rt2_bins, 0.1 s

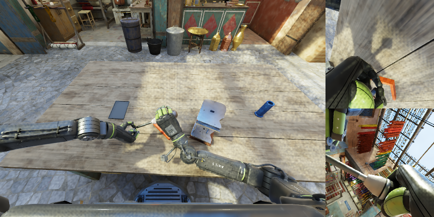R 438 16 162, 96 25 -14, -2 55 84, 0, tips 15 42 123, 21 49 125, 4 43 122, -12 47 121, -27 46 108. L 397 131 88, 81 -46 -36, 54 36 76, 0, tips 18 -39 106, 19 -51 108, 7 -45 63, -10 -43 56, -22 -41 51. Base. Head 0 50. Camera 99 1 583, 64 0 -77, 0 -100 0

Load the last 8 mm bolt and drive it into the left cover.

0 128 128 128 128 128 128 255 128 128 128 128 128 128 128 128 128 128 128 128 128 128 128 128 127 128 128 128 128 255 128 128 128 128 128 128 128 128 128 128 128 128 128 128 128 128 128 128 128 128
